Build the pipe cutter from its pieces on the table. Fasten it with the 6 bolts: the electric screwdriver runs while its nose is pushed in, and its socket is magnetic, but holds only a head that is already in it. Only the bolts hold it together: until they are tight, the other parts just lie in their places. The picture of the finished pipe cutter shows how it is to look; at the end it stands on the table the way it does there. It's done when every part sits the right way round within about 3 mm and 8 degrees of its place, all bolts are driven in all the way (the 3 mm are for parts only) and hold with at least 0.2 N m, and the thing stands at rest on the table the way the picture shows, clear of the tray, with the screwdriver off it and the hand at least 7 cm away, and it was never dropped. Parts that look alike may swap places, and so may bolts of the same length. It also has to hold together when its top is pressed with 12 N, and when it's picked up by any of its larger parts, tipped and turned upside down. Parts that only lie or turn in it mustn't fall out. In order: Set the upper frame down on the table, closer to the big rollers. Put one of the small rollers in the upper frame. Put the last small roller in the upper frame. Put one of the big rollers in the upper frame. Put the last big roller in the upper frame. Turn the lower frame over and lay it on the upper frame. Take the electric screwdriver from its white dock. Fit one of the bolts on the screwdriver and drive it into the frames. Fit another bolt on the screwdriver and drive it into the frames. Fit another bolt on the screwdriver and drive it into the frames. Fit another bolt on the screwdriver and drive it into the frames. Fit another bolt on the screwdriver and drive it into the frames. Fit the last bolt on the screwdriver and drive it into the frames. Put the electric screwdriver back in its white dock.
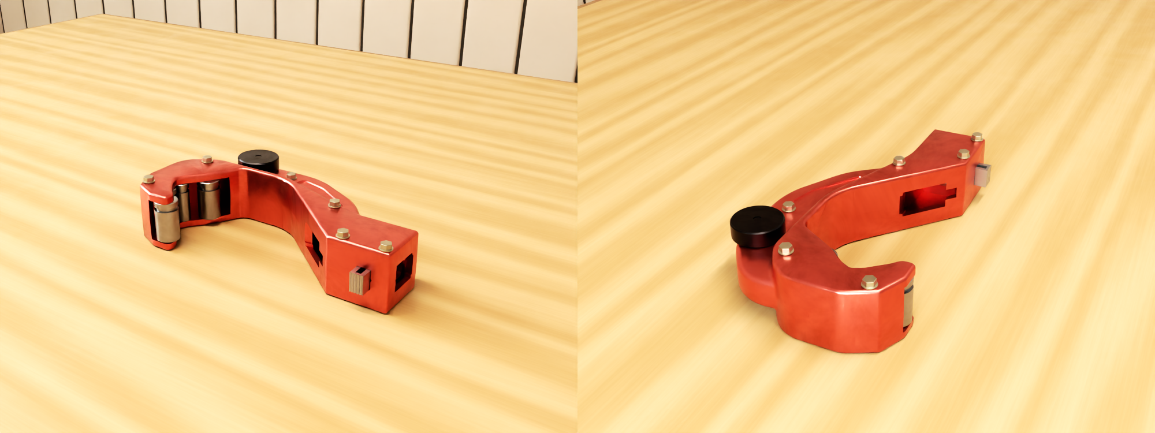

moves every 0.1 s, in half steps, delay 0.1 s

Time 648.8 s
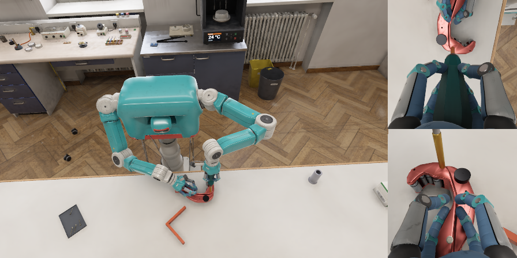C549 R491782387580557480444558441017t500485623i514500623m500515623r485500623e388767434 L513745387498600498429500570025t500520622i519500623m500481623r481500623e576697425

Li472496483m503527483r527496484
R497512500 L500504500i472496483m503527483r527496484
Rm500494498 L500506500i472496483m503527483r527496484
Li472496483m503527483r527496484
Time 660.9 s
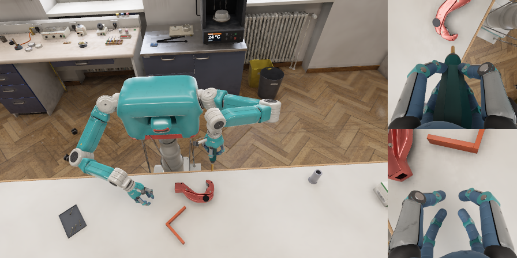C549 R430775373553584487417548472033t500477623i522500623m500523623r478500623e343743418 L516713402499600499406499534025t500520622i519500623m500481623r480500623e579679433

R404500478512512516500t500497500i503500500m500503500r497500500 Li471496482m503529482r526496485
R405500476511512518500 Li471496483m503529482r526496485
R407500478509512517500t500498500i503500500m500503500r497500500 Li471496482m503528482r526496485
R406500482509512517500r497500500 Li471496482m503528482r526496485
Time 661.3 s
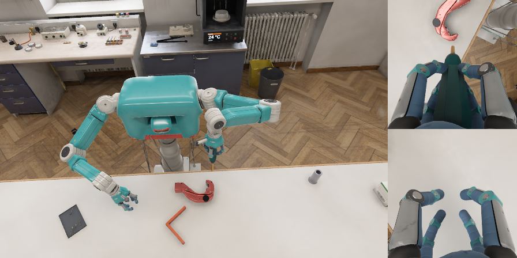C549 R409776367541591490409539484038t500474623i525500623m500525623r475500623e334737419 L516713401499600499406499534025t500520622i519500623m500481623r480500623e579679433

R404498483509512517500t500498500i503500500m500503500r497500500 Li471496482m503528482r526496485
R407496480509512517500t500498500e475480510 Li471496482m503529482r526496485
R410498477508514518500t500497500i503500500m500503500r497500500 Li471496482m503529482r526496485
R408500476506514517500 Li471496482m503528482r526496485
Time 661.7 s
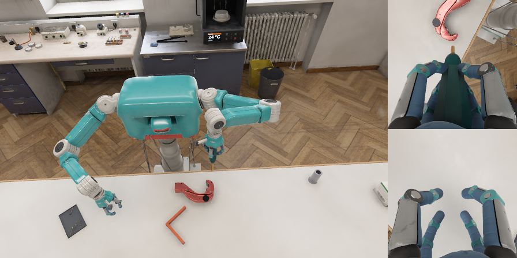C549 R389776363529595493404529495043t500472623i528500623m500528623r472500623e327732422 L516713402499600499406499534025t500520622i519500623m500481623r480500623e579679433

R407500478506514517500t500497500i503500500m500503500r497500500 Li471496482m503528482r526496485
R406500479506512517500 L500494503i471496482m503528482r526496485
R404502481506512517500t500497500i503500500m500503500r497500500 Li471496482m503529482r526496485
R405502476505514518500 Li471496482m503529482r526496485
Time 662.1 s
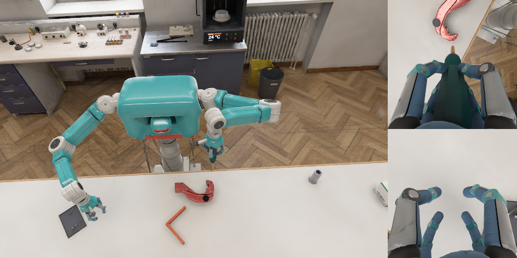C549 R368777358516599496402517506049t500469623i531500623m500531623r469500623e323727423 L516713402499600499406499534025t500520622i519500623m500481623r480500623e579679433

R408502476505514518500t500497500i503500500m500503500r497500500 Li471496482m503528482r526496485
R417500478505512515500 Li471496482m503528482r526496485
R428500484504510514500i502500500m500502500r498500500 Lt501482491i471496482m503528482r526496485
R448498488502508510500 Li471496482m503529482r526496485
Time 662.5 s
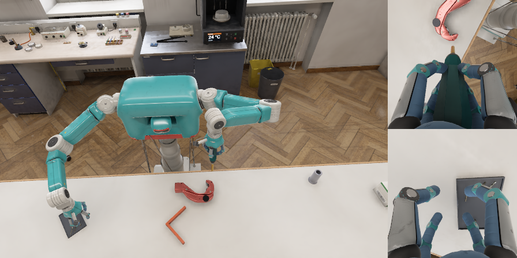C549 R349778353504600499401504516055t500466623i534500623m500534623r466500623e322723422 L516713401499600499406499534025t500520622i519500623m500481623r480500623e579679433

R469498493500504506500 Li471496482m503529482r526496485
R486498498 Li471496482m503529482r526496485
Li471496482m503529482r526496485
Li471496482m503529482r526496485
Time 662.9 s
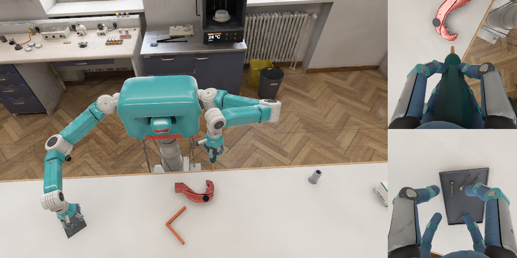C549 R343779352501600500402501518056t500465623i534500623m500535623r465500623e323721421 L516713402499600499406499534025t500520622i519500623m500481623r480500623e579679433

Li471496482m503529482r526496485
Li471496482m503529482r526496485
Li471496482m503529482r526496485
Li471496482m503529482r526496485
Li471496482m503529482r526496485
Li471496482m503529482r526496485
Li471496481m503529481r526496484
Li471496481m503529481r526496484
Li471496482m503529482r526496485
Li471496482m503529482r526496485
Li471496482m503529482r526496485
Li471496482m503529482r526496485
Li471496482m503529482r526496485
Li471496482m503529482r526496485
Li471496482m503529482r526496485
Li471496482m503529482r526496485
Li471496482m503529482r526496485
Li471496482m503529482r526496485
Li471496482m503529482r526496485
Li471496482m503529482r526496485
Li471496482m503529482r526496485
Li471496482m503529482r526496485
R501500499t500505500i495500500m500495500r505500500 Li471496482m503529482r526496485
R504510496 Li471496482m503529482r526496485
R508518491501500501500t500512500i488500500m500488500r512500500 Li471496482m503529482r526496485
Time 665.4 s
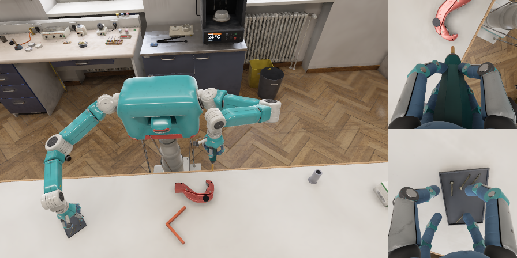C549 R343779351501600499402501518055t500466623i534500623m500534623r466500623e323721421 L516713402499600499406499534025t500520622i519500623m500481623r480500623e579679433

R509520490t500512500i488500500m500488500r512500500 Li471496482m503529482r526496485
R508520491t500512500i488500500m500487500r512500500 Li471496482m503529482r526496485
R507522493t500512500i487500500m500487500r513500500 Li471496482m503529482r526496485
R504522496t500511500i488500500m500488500r512500500 Li471496482m503529482r526496485
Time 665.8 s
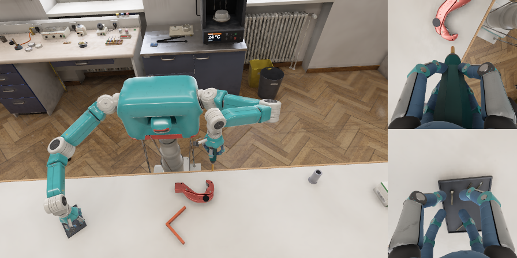C549 R345784349500600500402500519029t500480623i522500623m500522624r478500623e326724419 L516713401499600499406499534025t500520622i519500623m500481623r480500623e579679433

R503522500t500504498i493500497m500493497r507500497 Li471496482m503529482r526496485
R501518501t500510495i486500492m500485492r515500492 Li471496482m503529482r526496485
Rt500514492i480500488m500479487r520500488 Li471496482m503529482r526496485
Rt500514493i482500490r518500490 Li471497482m503529482r526496485
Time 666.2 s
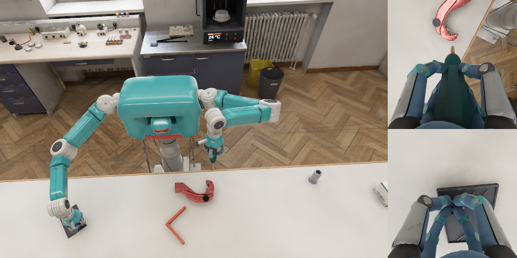C549 R345789348500600500402500519007t500489621i510500621m500509621r490500621e328726418 L516713401499600499406499534025t500520622i519500623m500481623r480500623e579679433

Li471497482m503529482r526496485
Li471497482m503529482r526496485
Li471497482m503529482r526496485
Li471497482m503529482r526496485
Li471497482m503529482r526496485
R499498501 Li471497482m503529482r526496485
R499500501 Li471497482m503529482r526496485
R500502503 Li471497482m503529482r526496485
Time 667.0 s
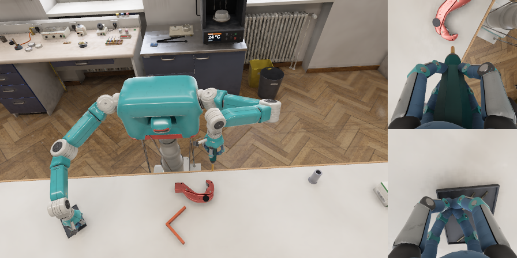C549 R345790348500600500402500518000t500493621i506500620m500506620r494500620e328726418 L516713402499600499406499534025t500520622i519500623m500481623r480500623e579679433

R500502503 Li471497482m503529482r526496485
R499496501t500506496i490500494m500489494r510500494 Lt501482490i471497482m503529482r526496485
R500496503t500502499i497500498m500496498r503500498 Li471497482m503529482r526496485
Rt500501499i498500499m500497498r502500499 Li471497482m503529482r526496485
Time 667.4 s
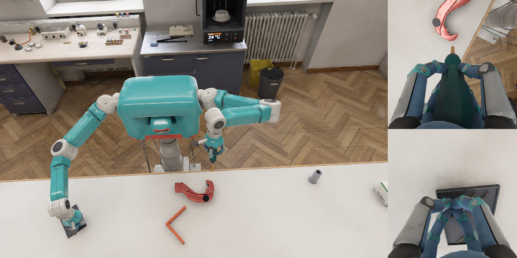C549 R345790348500600500402500518000t500493621i506500620m500506620r494500620e328726418 L516713402499600499406499534025t500520622i519500623m500481623r480500623e579679433

Rt500502499m500496498 Li471497482m503529482r526496485
Li471497482m503529482r526496485
Li471497482m503529482r526496485
Li471497482m503529482r526496485
